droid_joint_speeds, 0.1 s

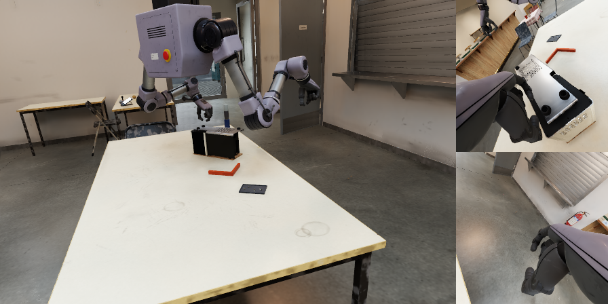R joints 7 18 123 16 -92 10, 481 -331 314, 0 0 -100, 100 0 0, 20, tips 15 22 108, 23 71 109, 5 43 74, -11 40 66, -27 37 59. L joints -2 31 112 68 -93 -67, 375 302 190, 1 0 -100, -9 100 0, 19, tips 15 -23 109, 23 -70 110, 5 -44 74, -11 -40 66, -27 -38 59. Torso joints 590. Base. Camera -781 -1037 591, 67 67 -33, 69 -72 -7

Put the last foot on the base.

[0.00, 0.00, 0.00, 0.00, 0.00, 0.00, 0.79, 0.000, 0.000, 0.000, 0.000, 0.000, 0.000, 0.000, 0.000, 0.000, 0.000, 0.000, 0.000, 0.000, 0.000, 0.000, 0.05, -0.02, -0.04, -0.01, -0.03, -0.01, 0.80, 0.000, 0.000, 0.000, 0.000, 0.000, 0.000, 0.000, 0.000, 0.000, 0.000, 0.000, 0.000, 0.000, 0.000, 0.000, 0.000, 0.000, 0.000, 0.00]
